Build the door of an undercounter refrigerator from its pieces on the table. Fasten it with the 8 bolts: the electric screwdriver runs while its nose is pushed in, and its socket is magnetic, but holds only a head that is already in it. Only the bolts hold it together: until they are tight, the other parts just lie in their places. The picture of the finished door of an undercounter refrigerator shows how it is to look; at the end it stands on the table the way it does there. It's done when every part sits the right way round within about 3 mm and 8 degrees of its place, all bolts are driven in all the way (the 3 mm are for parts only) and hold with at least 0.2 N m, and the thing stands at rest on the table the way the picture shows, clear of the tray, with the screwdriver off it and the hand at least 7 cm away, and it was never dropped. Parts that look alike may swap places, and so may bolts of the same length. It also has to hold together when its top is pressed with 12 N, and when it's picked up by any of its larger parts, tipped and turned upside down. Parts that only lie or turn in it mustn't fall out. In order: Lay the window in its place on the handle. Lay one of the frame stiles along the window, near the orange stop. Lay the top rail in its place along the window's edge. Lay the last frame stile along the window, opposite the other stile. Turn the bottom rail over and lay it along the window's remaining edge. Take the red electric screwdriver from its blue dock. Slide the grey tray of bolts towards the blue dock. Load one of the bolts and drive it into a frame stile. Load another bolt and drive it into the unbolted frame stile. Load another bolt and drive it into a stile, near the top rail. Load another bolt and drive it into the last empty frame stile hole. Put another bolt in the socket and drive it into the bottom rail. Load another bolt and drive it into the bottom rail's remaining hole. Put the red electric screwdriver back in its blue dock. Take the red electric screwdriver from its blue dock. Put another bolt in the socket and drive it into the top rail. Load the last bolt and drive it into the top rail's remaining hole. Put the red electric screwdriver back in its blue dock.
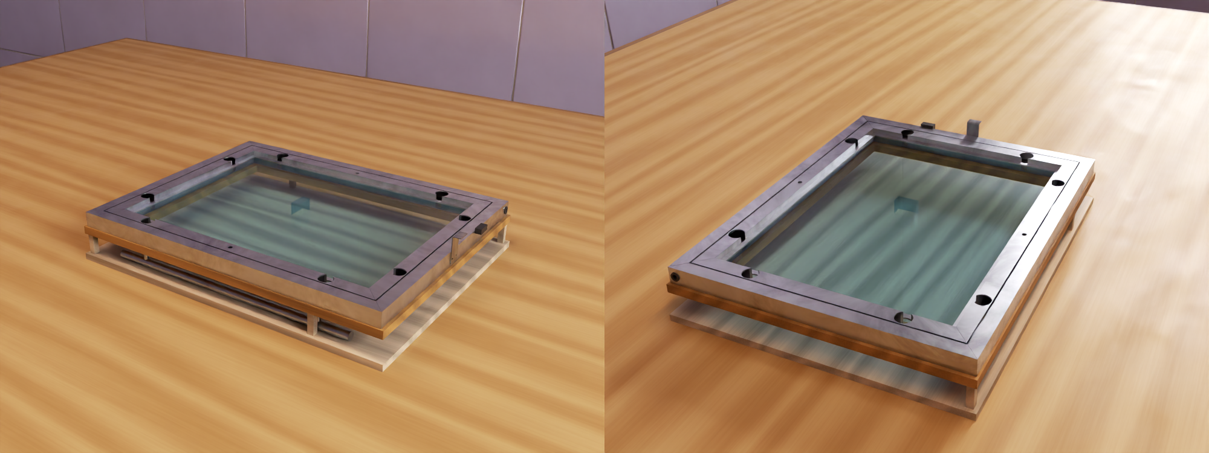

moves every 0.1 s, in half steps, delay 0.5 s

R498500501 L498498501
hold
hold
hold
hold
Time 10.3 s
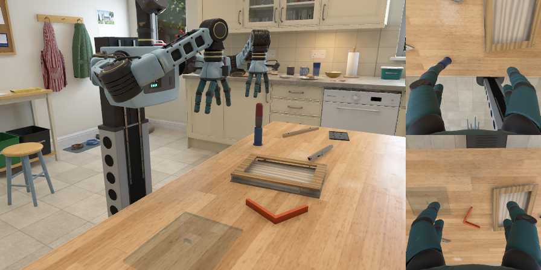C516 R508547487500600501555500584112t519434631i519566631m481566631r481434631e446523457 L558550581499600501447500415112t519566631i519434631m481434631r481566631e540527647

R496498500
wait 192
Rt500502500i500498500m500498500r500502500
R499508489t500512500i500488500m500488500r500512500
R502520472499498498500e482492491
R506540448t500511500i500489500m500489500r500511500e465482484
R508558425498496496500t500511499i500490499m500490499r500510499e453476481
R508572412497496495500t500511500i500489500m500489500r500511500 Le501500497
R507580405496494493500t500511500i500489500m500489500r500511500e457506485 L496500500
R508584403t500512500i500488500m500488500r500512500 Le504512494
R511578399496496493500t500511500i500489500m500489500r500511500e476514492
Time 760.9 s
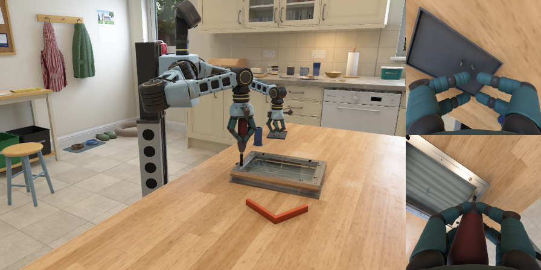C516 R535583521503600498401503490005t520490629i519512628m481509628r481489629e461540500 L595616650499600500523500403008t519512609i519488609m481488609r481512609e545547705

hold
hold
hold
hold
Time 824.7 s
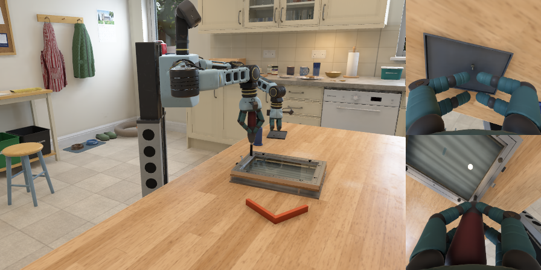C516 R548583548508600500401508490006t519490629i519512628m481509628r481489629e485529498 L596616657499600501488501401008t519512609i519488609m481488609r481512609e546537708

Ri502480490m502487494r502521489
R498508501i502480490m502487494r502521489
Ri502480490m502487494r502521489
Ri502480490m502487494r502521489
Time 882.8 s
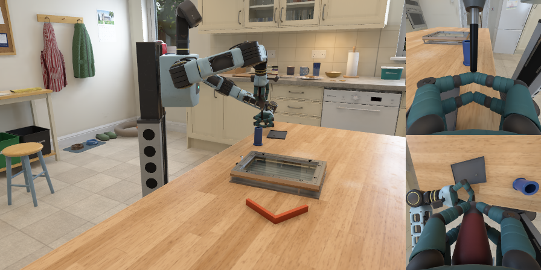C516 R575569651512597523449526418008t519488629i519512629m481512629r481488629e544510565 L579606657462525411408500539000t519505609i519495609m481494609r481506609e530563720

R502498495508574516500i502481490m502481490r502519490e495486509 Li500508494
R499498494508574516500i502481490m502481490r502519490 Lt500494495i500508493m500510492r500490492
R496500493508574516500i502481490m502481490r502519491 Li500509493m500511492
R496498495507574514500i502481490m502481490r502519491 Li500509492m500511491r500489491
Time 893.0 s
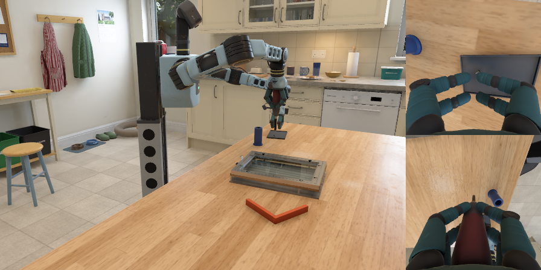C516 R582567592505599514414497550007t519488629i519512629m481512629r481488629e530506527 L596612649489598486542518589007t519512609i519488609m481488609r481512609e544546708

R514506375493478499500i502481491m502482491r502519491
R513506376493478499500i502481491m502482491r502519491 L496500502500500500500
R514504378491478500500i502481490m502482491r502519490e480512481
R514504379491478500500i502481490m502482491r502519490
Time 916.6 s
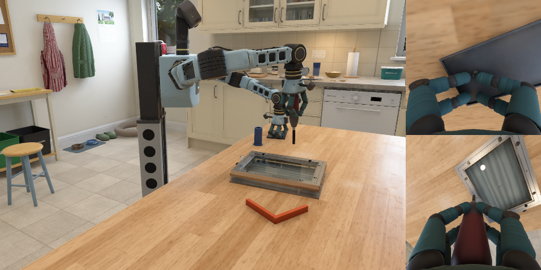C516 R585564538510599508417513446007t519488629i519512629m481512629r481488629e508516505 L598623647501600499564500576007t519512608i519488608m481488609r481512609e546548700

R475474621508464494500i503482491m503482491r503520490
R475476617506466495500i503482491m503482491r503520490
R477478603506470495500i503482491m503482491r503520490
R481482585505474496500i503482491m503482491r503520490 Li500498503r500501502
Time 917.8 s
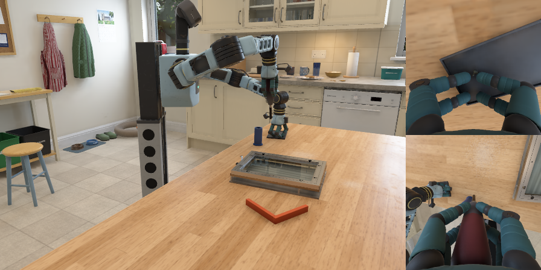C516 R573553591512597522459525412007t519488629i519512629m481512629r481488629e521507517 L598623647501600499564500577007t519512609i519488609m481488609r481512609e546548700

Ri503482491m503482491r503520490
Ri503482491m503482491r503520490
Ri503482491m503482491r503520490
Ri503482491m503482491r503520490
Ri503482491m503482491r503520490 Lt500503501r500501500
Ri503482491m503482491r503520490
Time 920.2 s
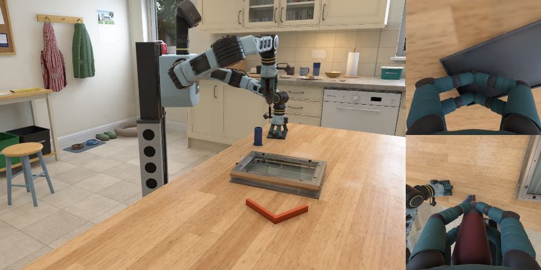C516 R573553592512597523460526412007t519488629i519512629m481512629r481488629e521506517 L598623647501600499564500577000t519506607i519495607m481494608r481506608e546548700

Ri503482491m503482491r503520489 L496484502m500508494r500492494
Ri503482491m503482491r503520489 L498486501
Ri503482491m503482491r503520489 L498490501
Ri503482491m503482491r503520489
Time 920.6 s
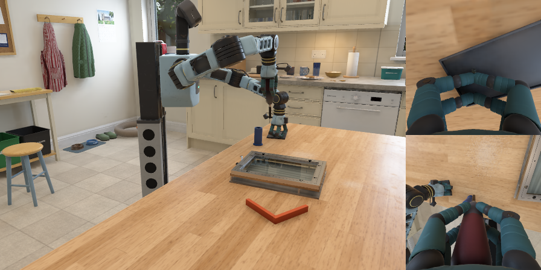C516 R573553592512597523460526412007t519488629i519512629m481512629r481488629e521506517 L598623647501600499564500577000t519505608i519496607m481495608r481506608e546548700

Ri503482491m503482491r503520490
Ri503482491m503482491r503520490
Ri503482491m503482491r503520489
Ri503482491m503482491r503520489
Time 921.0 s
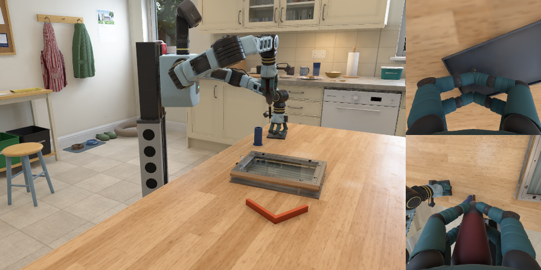C516 R573553592512597523460526412007t519488629i519512629m481512629r481488629e521506517 L598621647501600499564500577000t519506608i519496608m481495608r481506608e546547701

Ri503482491m503482491r503520489
Ri503482491m503482491r503520489
Ri503482491m503482491r503520489
Ri503482491m503482491r503520489
Ri503482491m503482491r503520489
Ri503482491m503482491r503520489
Ri503482491m503482491r503520489
Ri503482491m503482491r503520489
Ri503482491m503482491r503520489
Ri503482491m503482491r503520489
Ri503482491m503482491r503520489
Ri503482491m503482491r503520489
Ri503482491m503482491r503520489
Ri503482491m503482491r503520489
Ri503482491m503482491r503520489
Ri503482491m503482491r503520489 L495498498500508500500
Ri503482491m503482491r503520489 L493498495500520500500
Ri503482491m503482491r503520489 L487498486500534500500
Ri503482491m503482491r503520489 L484500481500548500500
Ri503482491m503482491r503520489 L481500476500558500500
Ri503482491m503482491r503520489 L479500475500564500500
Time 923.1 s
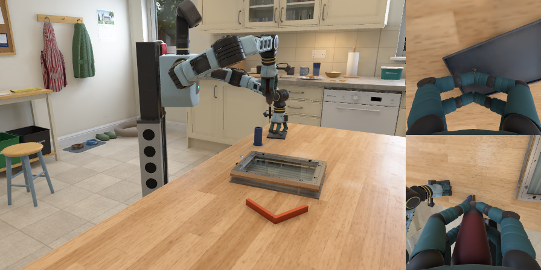C516 R573553592512597523460526412007t519488629i519512629m481512629r481489629e521506517 L598620647501600499564500576000t519506608i519496608m481495608r481506608e546547701

Ri503482491m503482491r503520489 L479500475500566500500e505494488
Ri503482491m503482491r503520489e499496503 L479500475500566500500
Ri503482491m503482491r503520489 L479498475500564500500
Ri503481491m503482491r503520489 L481496474500564500500
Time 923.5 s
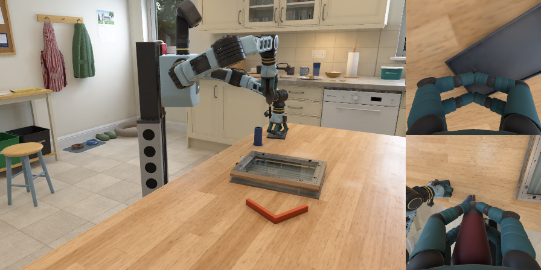C516 R573553592512597523460526412007t519488629i519512629m481512629r481489629e521506517 L596620645500600499579500561000t519506608i519496608m481495608r481506608e546547701

Ri503481491m503482491r503520489 L480496472500564500500
Ri503482491m503482491r503520489 L481498474500564500500
Ri503481491m503482491r503520489 L480500477500560500500
Ri503481491m503482491r503520489 L484502481500552500500
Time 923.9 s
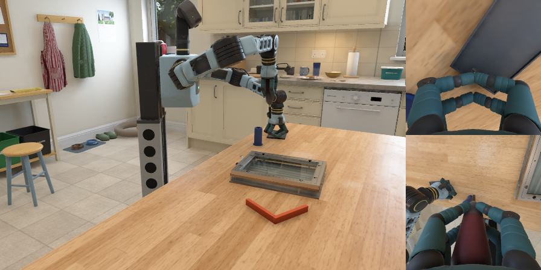C516 R573553592512597523460526412007t519488629i519512629m481512629r481489629e521507517 L593620640500600499597500526000t519505608i519496608m481495608r481506608e547546699

Ri503481491m503482491r503520489 L488508488500536500500
Ri503481491m503482491r503520489 L494514496500520500500
Ri503481491m503482491r503520490 L496514502
Ri503481490m503482491r503520489
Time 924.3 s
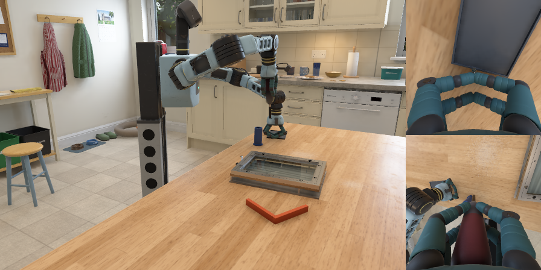C516 R573553592512597523460526412007t519488629i519512629m481512629r481489629e521506517 L590620636499600499599501488000t519505608i519496608m481495608r481506608e547546697

Ri503481490m503482491r503520489 L498502501
Ri503481490m503482491r503520489
Ri503481490m503482491r503520489 Li500507494
Ri503481490m503482491r503520489
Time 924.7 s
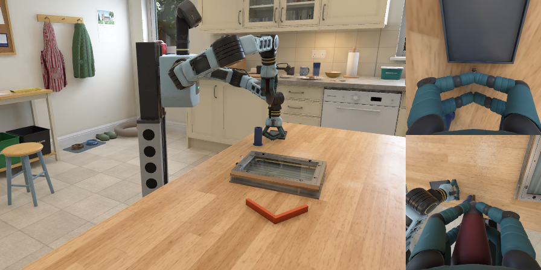C516 R573553592512597523460526412007t519488629i519512629m481512629r481488629e521506517 L588622634499600500595501468000t519505608i519496608m481495608r481506608e547547695

Ri503481490m503482491r503520489
Ri503481490m503482491r503520489
Ri503481490m503482491r503520489
Ri503481490m503482491r503520489
Ri503481490m503482491r503520489
Ri503481490m503482491r503520489
Ri503481490m503482491r503520489
Ri503481490m503482491r503520489
Ri503481490m503482491r503520489
Ri503481490m503482491r503520489
Ri503481490m503482491r503520489
Ri503481490m503482491r503520489
Ri503481490m503482491r503520489
Ri503481490m503482491r503520489
Ri503481490m503482491r503520489
Ri503481490m503482491r503520489
Ri503481490m503482491r503520489
Ri503481490m503482491r503520489
Ri503481490m503482491r503520489 Lt500496497
Ri503481490m503482491r503520489
Ri503481490m503482491r503520489
Ri503481490m503482491r503520489
Ri503481490m503482491r503520489
Ri503481490m503482491r503520489
Ri503481490m503482491r503520489
Ri503481490m503482491r503520489 L498500505
Ri503481490m503482491r503520489 L500500509
Ri503481490m503482491r503520489 L502500513
Ri503481490m503482491r503520489 L501498511
Ri503481490m503482491r503520489 L501498511
Ri503481490m503482491r503520489
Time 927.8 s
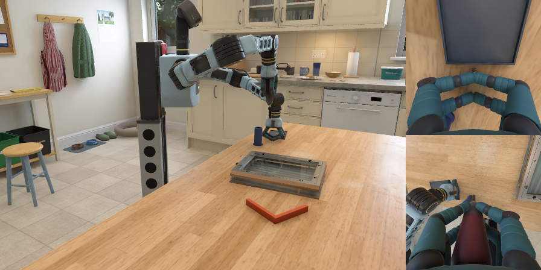C516 R573553592512597523460526412007t519488629i519512629m481512629r481488629e521506517 L588623634499600500595501468000t519505608i519496608m481495608r481506608e547547695

Ri503481490m503482491r503520489 L500500509
Ri503481490m503482491r503520489 L500500509
Ri503481490m503482491r503520489
Ri503481490m503482491r503520489
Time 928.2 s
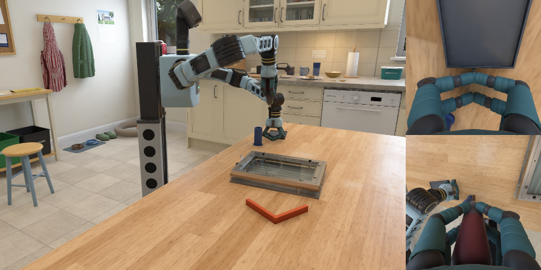C516 R573553592512597523460526412007t519488629i519512629m481512629r481488629e521506517 L589623635499600499595501468000t519505608i519496608m481495608r481506608e547547696

Ri503481490m503482491r503520489 Lm500507495
Ri503481490m503482491r503520489
Ri503481490m503482491r503520489
Ri503481490m503482491r503520489 Lr500493495
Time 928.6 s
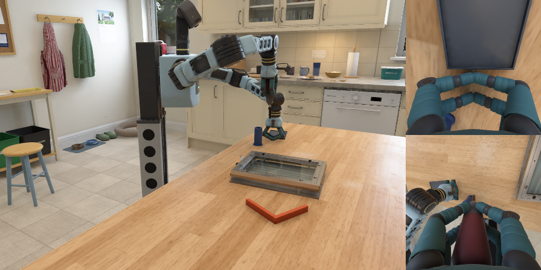C516 R573553592512597523460526412007t519488629i519512629m481512629r481488629e521506517 L589623636499600500595501468000t519506608i519496608m481495608r481506608e547547696

Ri503481490m503482491r503520489 Lt500494496i500509492m500510492r500490492
Ri503481490m503482491r503520489 Lt500492493i500513488m500514488r500486488
Ri503481490m503482491r503520489
Ri503481490m503482491r503520489 L498498501t500491493
Ri503481490m503482491r503520489 L497494499
Ri503481490m503482491r503520489 L496490497
Ri503481490m503482491r503520489 L496484495
Ri503481490m503482491r503520489 L496482497
Ri503481490m503482491r503520489 L496484497
Ri503481490m503482491r503520489 L497488499
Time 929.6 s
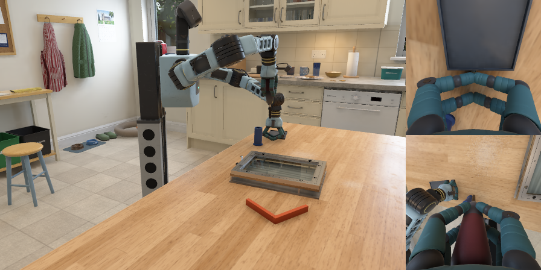C516 R573553592512597523460526412007t519488629i519512629m481512629r481488629e521506517 L589623636499600500595501468000t519506608i519496608m481495608r481505608e547547697

Ri503481490m503482491r503520489
Ri503481490m503482491r503520489
Ri503481490m503482491r503520489
Ri503481490m503482491r503520489
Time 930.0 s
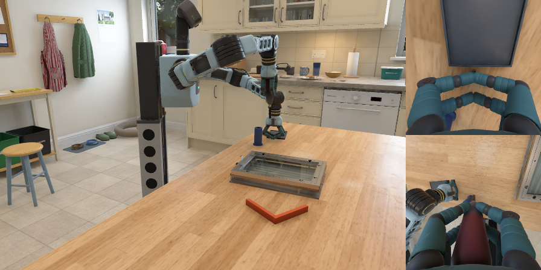C516 R573553592512597523460526412007t519488629i519512629m481512629r481488629e521506517 L588620635499600500595501468000t519505608i519496608m481495608r481505608e547546697

Ri503481490m503482491r503520489
Ri503481490m503482491r503520489
Ri503481490m503482491r503520489
Ri503481490m503482491r503520489
Ri503481490m503482491r503520489
Ri503481490m503482491r503520489
Ri503481490m503482491r503520489
Ri503481490m503482491r503520489
Ri503481490m503482491r503520489
Ri503481490m503482491r503520489
Ri503481490m503482491r503520489
Ri503481490m503482491r503520489
Ri503481490m503482491r503520489
Ri503481490m503482491r503520489
Ri503481490m503482491r503520489
Ri503481490m503482491r503520489
Ri503481490m503482491r503520489
Ri503481490m503482491r503520489
Ri503481490m503482491r503520489
Ri503481490m503482491r503520489
Ri503481490m503482491r503520489
Rt499510496i503481490m503482491r503520489
Ri503481490m503482491r503520489
Ri503481490m503482491r503520489
Ri503481490m503482491r503520489
Ri503481490m503482491r503520489
Ri503481490m503482491r503520489
Ri503481490m503482491r503520489
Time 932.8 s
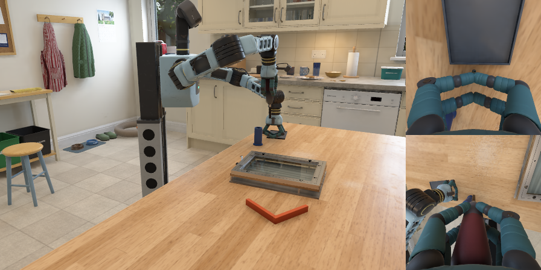C516 R573553592512597523460526412007t519488629i519512629m481512629r481488629e521506517 L588619635499600500595501468000t519505608i519496608m481495608r481505608e547546697

Ri503481490m503482491r503520489
Ri503481490m503482491r503520489
Ri503481490m503482491r503520489 L498498501499494498500
Ri503481490m503482491r503520489 L498498501499466498500
Ri503481490m503482491r503520489 L498500501500434500500e502500499
Ri503481490m503482491r503520489e501500502 L498500501500406500500
Ri503481490m503482491r503520489 L498500501500392500500
Ri503481490m503482491r503520489 L496498502500384500500
Ri503481490m503482491r503520489 L496500502500382500500
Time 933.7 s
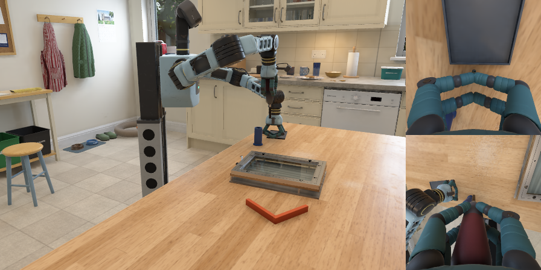C516 R573553592512597523460526412007t519489629i519512629m481512629r481488629e521506517 L588619635499600500595501468000t519505608i519496608m481495608r481505608e547546697

Ri503481490m503482491r503520489 L498498501500382500500
Ri503481490m503482491r503520489 L498498501500382500500
Ri503481490m503482491r503520489 L498500501500382500500
Ri503481490m503482491r503520489 L498500501499384498500e499506498
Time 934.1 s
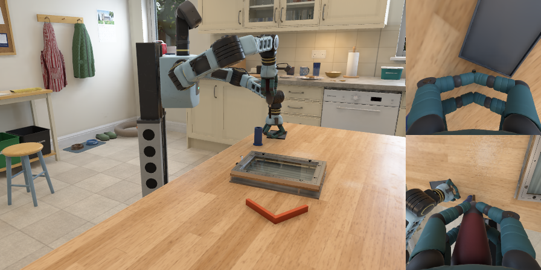C516 R573553592512597523460526412007t519489629i519512629m481512629r481488629e521506517 L589619635500600499599500515000t519505608i519496608m481495608r481505608e548545697

Ri503481490m503482491r503520489 L498498501499390498500
Ri503481490m503482491r503520489 L496496502498404501500
Ri503481490m503482491r503520489 L496494506496432506500
Ri503481490m503482491r503520489 L495492513491458513500
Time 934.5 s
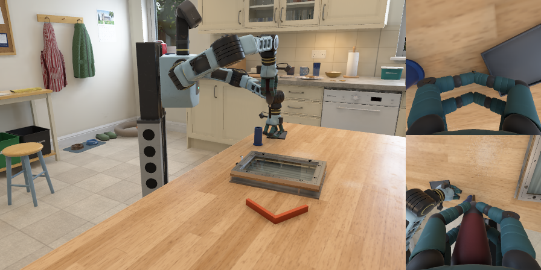C516 R573553592512597523460526412007t519489629i519512629m481512629r481488629e521506517 L589619634500600499566500575000t519505608i519496608m481495608r481505608e547547697

Ri503481490m503482491r503520489 L494486519486474520500
Ri503481490m503482491r503520489 L492484524481478525500
Ri503481490m503482491r503520489 L493480526478476528500
Ri503481490m503482491r503520489 L494480528477476531500
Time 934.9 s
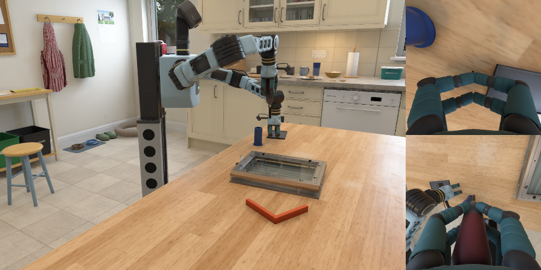C516 R573553592512597523460526412007t519489629i519512629m481512629r481488629e521506517 L590619634501600500506500600000t519505608i519496608m481495608r481505608e547548697

Ri503481490m503482491r503520489 L491480527478476533500
Ri503481490m503482491r503520489 L492482529478476533500
Ri503481490m503482491r503520489 L490484525477474531500
Ri503481490m503482491r503520489 L490486525477474531500i500514487
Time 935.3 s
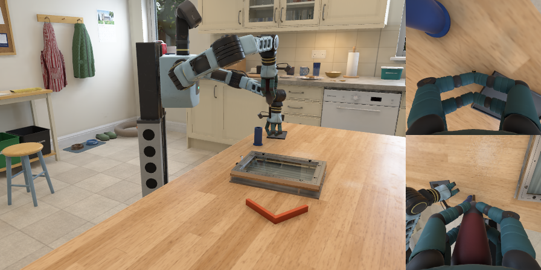C516 R573553592512597523460526412007t519489629i519512629m481512629r481488629e521506517 L589618636492599492484506598000t519505608i519496608m481495608r481505608e546550700

Ri503481490m503482491r503520489 L489486523477474531500
Ri503481490m503482491r503520489 L488486526477474531500
R499498507i503481490m503482491r503520489 L488486526477474531500
R499500516i503481490m503482491r503520489 L487488524478476533500e489510514
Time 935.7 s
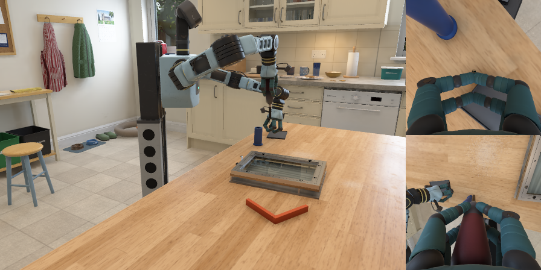C516 R573553592512597523460526412007t519489629i519512629m481512629r481488629e520506517 L588614641476594477468514594000t519505608i519496608m481495608r481505608e544551704

R499502538i503481490m503482491r503520489 L487488524478476533500
R499504563i503481490m503482491r503520489 L486488522476476532500
R500508591i503481490m503482491r503520489e547480559 L485490523476474532500
R501512611i503481490m503482491r503520489 L485490523477474531500
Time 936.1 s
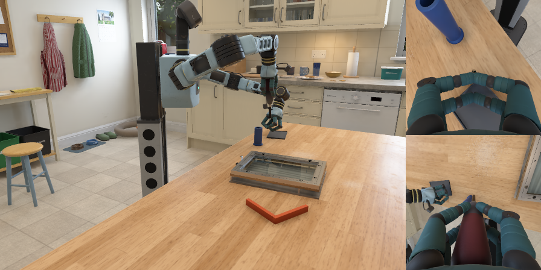C516 R573553592512597523460526412007t519489629i519512629m481512629r481488629e520506517 L586612645464584460450519585000t519505608i519496608m481495608r481505608e542554708

R503518623502498499500t498509496i503481490m503482491r503520489 L485490523478474533500
R502522626i503481490m503482491r503520489 L486490522477474531500
R502522626i503481490m503482491r503520489 L486492520476474532500
R502518626i503481490m503482491r503520489e544494608 L485494519477474531500t500492494
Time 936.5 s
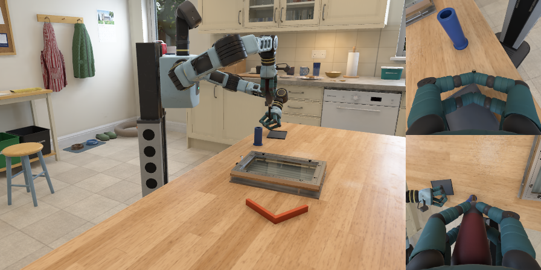C516 R573554597512597523459526412007t519489629i519512629m481512629r481488629e524505521 L584610648456570444435518574000t519505608i519496608m481495608r481505608e540556711

R501518624i503481490m503482491r503520489 L485494519477476531500
R499516616i503481490m503482491r503520489 L486496518479478530500
R497514599i503481490m503482491r503520489 L487498515481480525500
R498508577i503481490m503482491r503520489 L489498510486484520500
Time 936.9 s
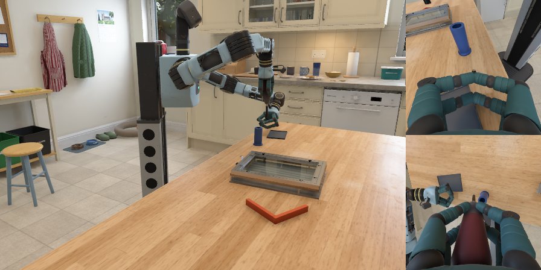C516 R574557617511597522460525412007t519489629i519512629m481512629r481488629e533502535 L582608652455553429421514560000t519505608i519496608m481495608r481505608e536559715

R498504550i503481490m503482491r503520489
R498500528i503481490m503482491r503520489
R498500510i503481490m503482491r503520489
Ri503481490m503482491r503520489
